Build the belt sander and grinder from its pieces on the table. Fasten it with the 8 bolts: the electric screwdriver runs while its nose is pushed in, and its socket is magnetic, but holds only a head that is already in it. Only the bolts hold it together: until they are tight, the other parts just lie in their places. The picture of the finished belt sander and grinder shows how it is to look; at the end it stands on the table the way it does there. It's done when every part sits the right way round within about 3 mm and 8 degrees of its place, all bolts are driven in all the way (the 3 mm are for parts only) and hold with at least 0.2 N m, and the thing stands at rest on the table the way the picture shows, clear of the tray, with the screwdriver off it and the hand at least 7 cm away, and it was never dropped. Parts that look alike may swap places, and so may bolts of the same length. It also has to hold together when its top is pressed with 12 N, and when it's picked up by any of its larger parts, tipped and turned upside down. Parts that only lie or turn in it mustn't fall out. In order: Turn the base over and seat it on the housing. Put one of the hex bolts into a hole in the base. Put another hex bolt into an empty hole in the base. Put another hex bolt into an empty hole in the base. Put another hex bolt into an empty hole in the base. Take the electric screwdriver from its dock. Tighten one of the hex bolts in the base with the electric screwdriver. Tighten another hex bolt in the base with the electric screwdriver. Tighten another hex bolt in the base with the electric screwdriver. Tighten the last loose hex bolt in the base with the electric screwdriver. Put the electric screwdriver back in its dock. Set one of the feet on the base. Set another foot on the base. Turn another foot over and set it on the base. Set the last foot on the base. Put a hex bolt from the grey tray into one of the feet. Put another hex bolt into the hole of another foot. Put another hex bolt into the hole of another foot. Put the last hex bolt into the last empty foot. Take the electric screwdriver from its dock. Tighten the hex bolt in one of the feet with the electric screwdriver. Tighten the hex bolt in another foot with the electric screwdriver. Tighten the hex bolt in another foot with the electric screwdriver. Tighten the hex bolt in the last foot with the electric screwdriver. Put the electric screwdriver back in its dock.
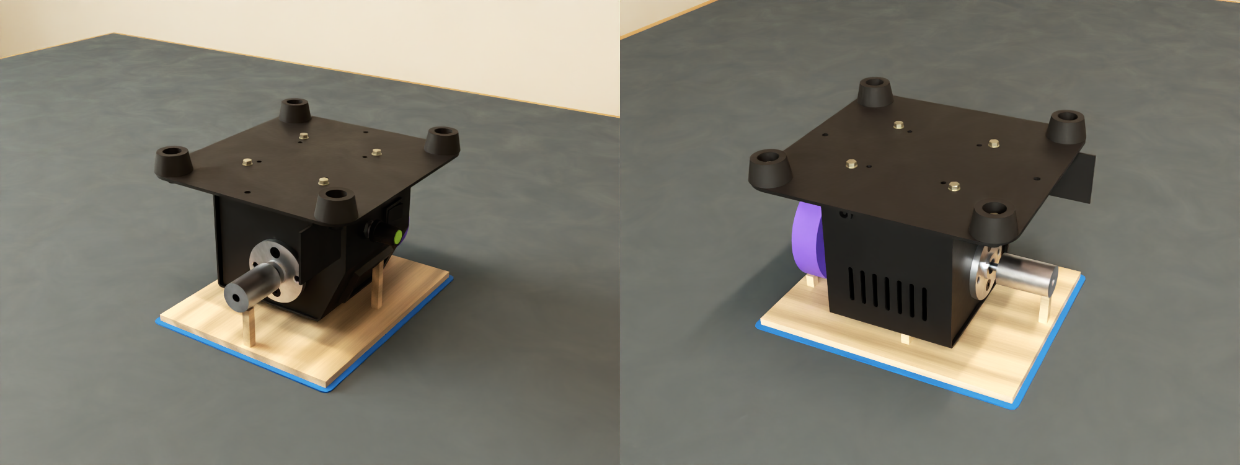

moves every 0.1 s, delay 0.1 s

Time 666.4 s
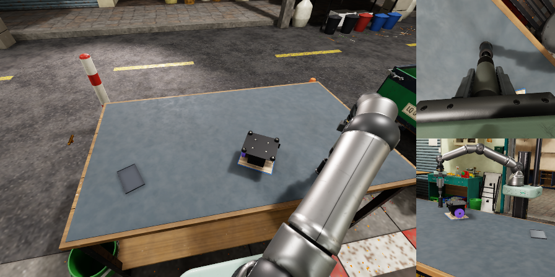C546 R644661395500600501443501418036e589579327

R494454503500499500500
R485460507500497500500
R475468512500495500500
R466479517500495500500
R460488521500494500500
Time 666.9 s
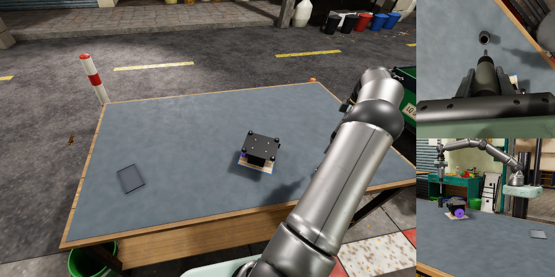C546 R633642400500600501448501414036e582570327

R458492522500493500500
R458492521500494500500
R457492521500494500500
R456492522500493501500
R457492523500494501500
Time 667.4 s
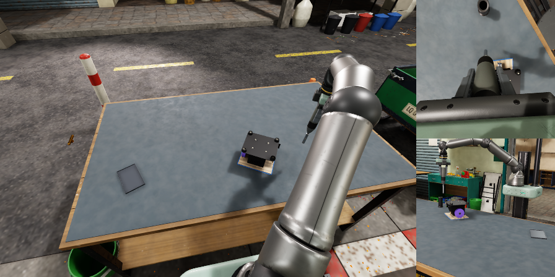C546 R609638412500600501460501408036e571567331

R459492522501495500500
R460493521501496500500
R465494518500497500500
R476497513500498500500
R486499507
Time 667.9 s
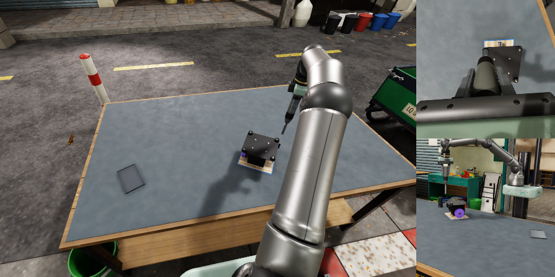C546 R590635423500600501466501406036e563569337

R494498502
hold
R500499500
hold
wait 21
R500502500
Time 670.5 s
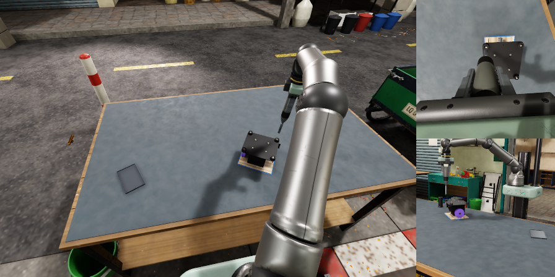C546 R588635423499600502467501406036e562569337

R500508499
R501513498
R502515498
R501515498
R501511500
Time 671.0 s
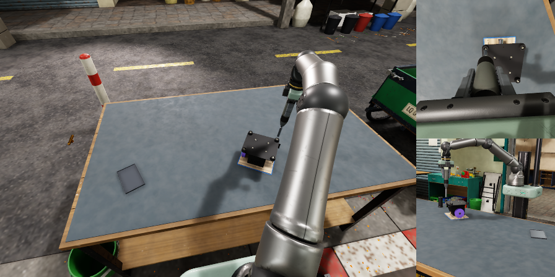C546 R588643423499600502467501406036e562569337

R500506500
R500502500
hold
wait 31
R500500500
R499501499
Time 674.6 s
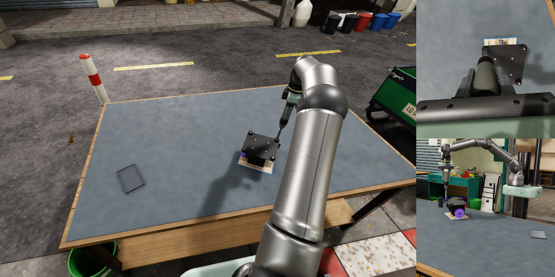C546 R589645423499600502466501406036e563570338

R499501499
R500500500
R500501500
hold
R500500499
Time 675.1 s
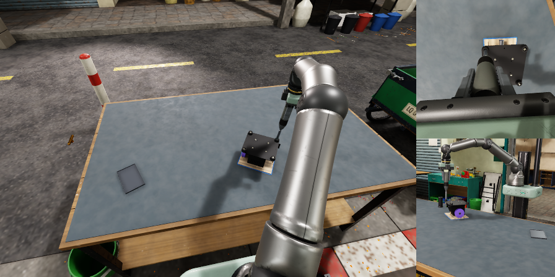C546 R588646423499600502466501406036e563570338

hold
hold
R501501500
hold
hold
hold
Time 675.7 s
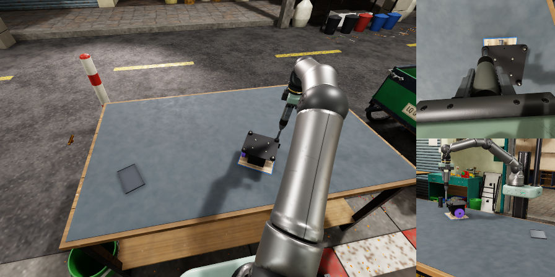C546 R589646423499600502466501406036e563570338

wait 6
R500502500
R500503500
R500503500
R500504500
hold
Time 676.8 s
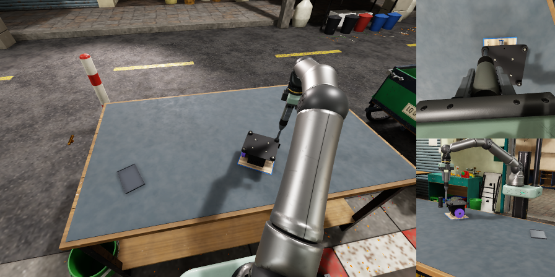C546 R589646423499600502466501406036e563570338

hold
R500504500
hold
hold
R500504500
hold
hold
R500505500
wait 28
R500504501
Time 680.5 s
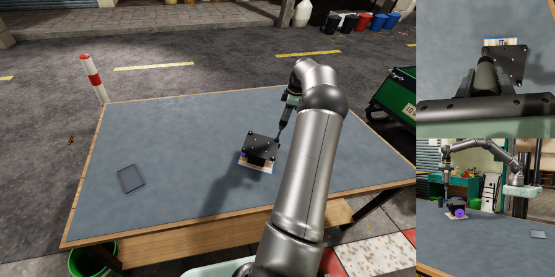C546 R589647423499600502466502406036e563570338

R500502501
R500500501
R500498500
R500497500
R499497500
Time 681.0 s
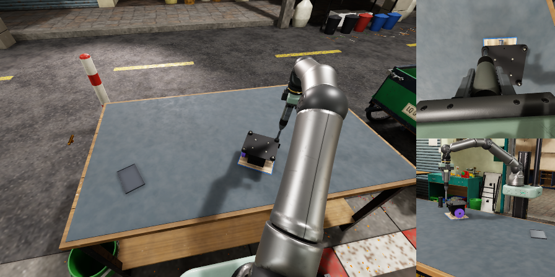C546 R588646423499600502466501406036e563570338

R499496500
hold
hold
R500498501
hold
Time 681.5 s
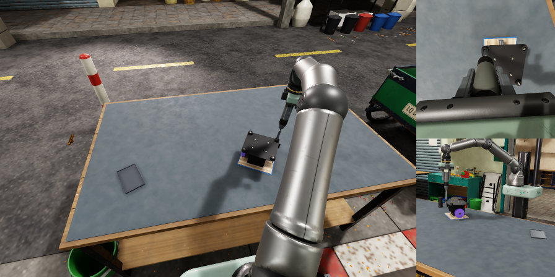C546 R588645423499600502466501406036e563570338

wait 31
R501499499
hold
R501500499
hold
R500500500
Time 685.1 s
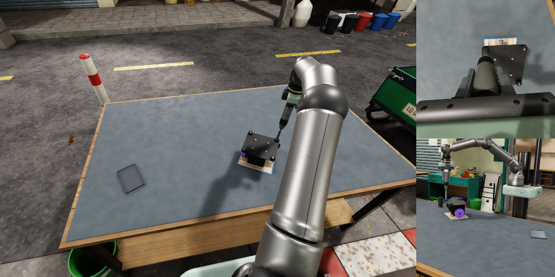C546 R589646423499600502466501406036e563570337

R500500500
R500501500
hold
hold
R499500500
hold
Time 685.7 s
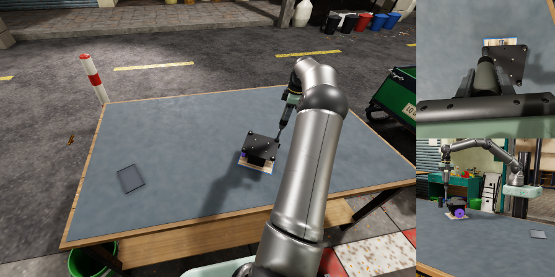C546 R589646423499600502466501406036e563570338

R500500499
hold
R501500499
R501500500499500500500
R501500501
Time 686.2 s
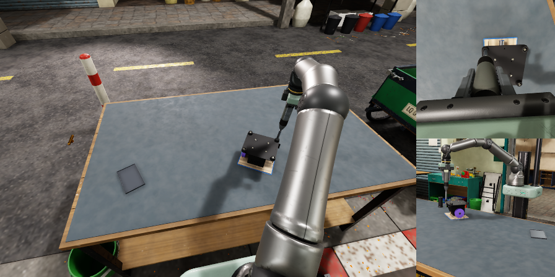C546 R589646423499600502466502406036e563570338

R500500500
hold
hold
hold
hold
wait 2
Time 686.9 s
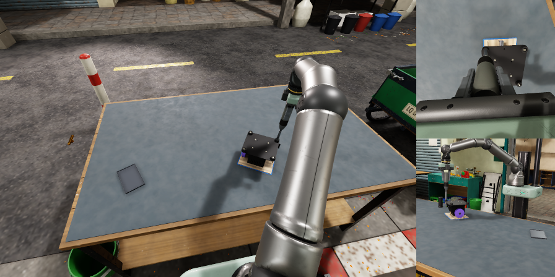C546 R589646423499600501467501406036e563570338

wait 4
R499502500
R499505500
R500506500
R500506500
hold
R499505500
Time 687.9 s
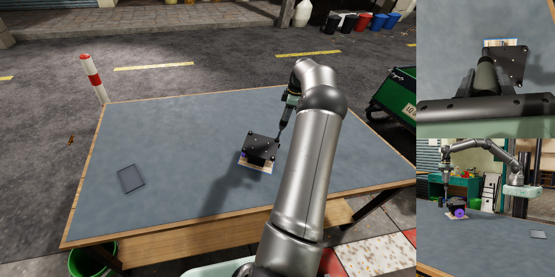C546 R589647423500600501466501406036e563571338

hold
R499506500
hold
hold
hold
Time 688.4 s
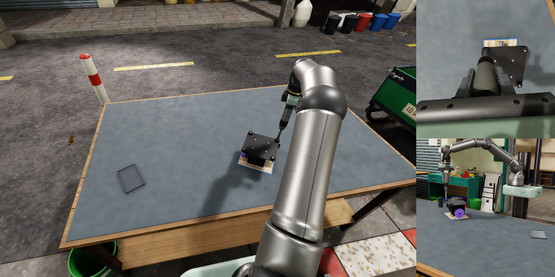C546 R589647423500600501466501406036e563571338

hold
R499507500
R499506500
hold
hold
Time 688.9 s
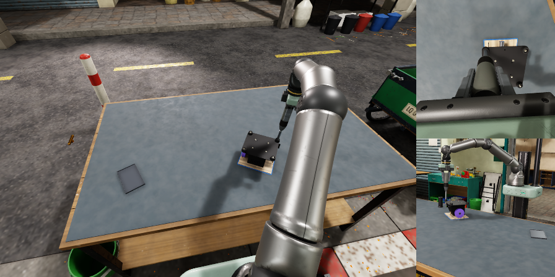C546 R589647423500600501467501406036e563571338

hold
hold
R499508500
hold
R499506500
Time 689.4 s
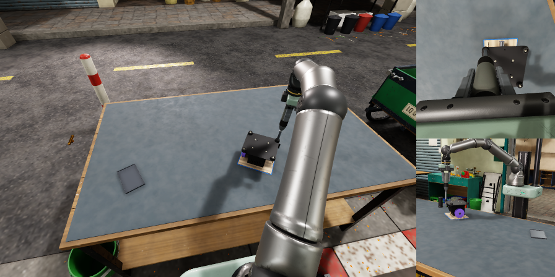C546 R589647423500600501466501406036e563571338

hold
hold
hold
R500505501
hold
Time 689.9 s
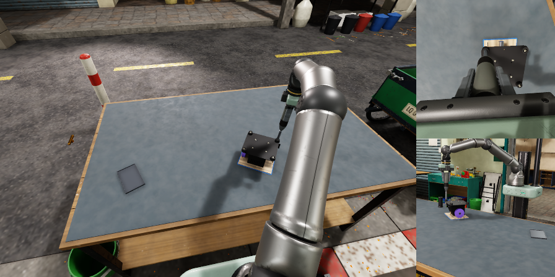C546 R589648423499600501467501406036e563571338

R500503500
hold
R500505500
hold
hold
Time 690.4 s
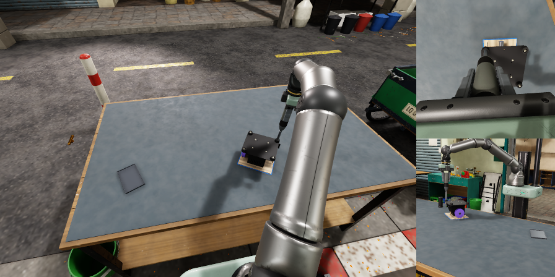C546 R589648423500600501466501406036e563571338

R500506501
hold
R500506500
hold
hold
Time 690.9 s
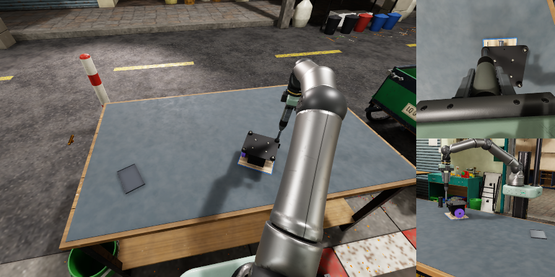C546 R589648423500600501466501406036e563571338

hold
hold
hold
hold
hold
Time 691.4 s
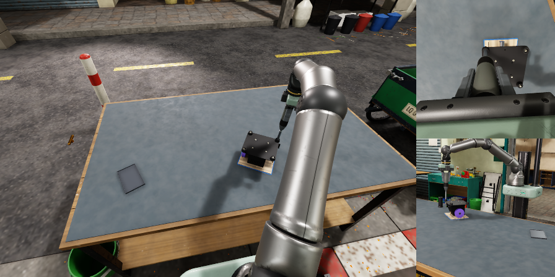C546 R589648423500600501467501406036e563571338

R499507500
hold
hold
hold
hold
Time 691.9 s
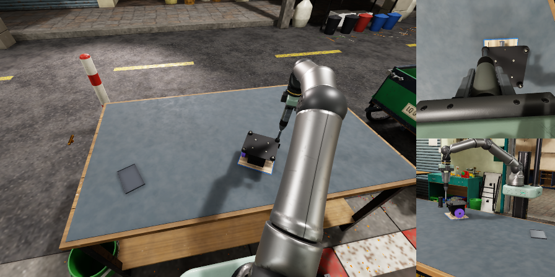C546 R589648423500600501466501406035e563571338

hold
hold
R499506500
hold
R500506499
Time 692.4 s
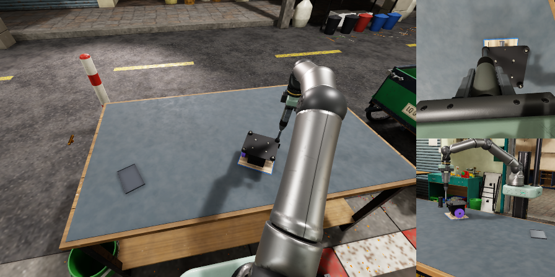C546 R589649423500600502466502406035e563571338

R500508499
R499506499
R499506499
hold
hold
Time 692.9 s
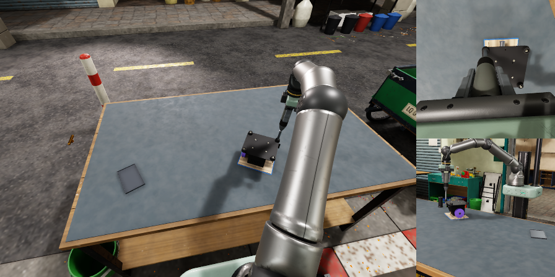C546 R589649423500600502467502406035e563571338

R500506500
hold
hold
hold
hold
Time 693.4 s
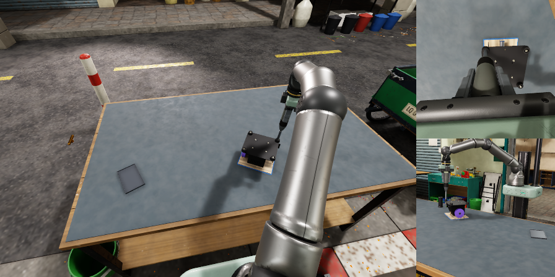C546 R589650423499600501467501406035e563571338

hold
hold
hold
hold
hold
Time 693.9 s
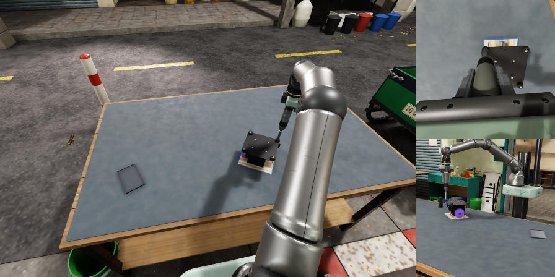C546 R589649423500600502467502406035e563571338

hold
hold
hold
hold
hold
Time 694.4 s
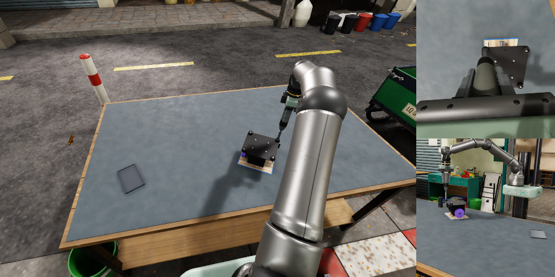C546 R589649423500600502467501406035e563571338

hold
hold
hold
hold
hold
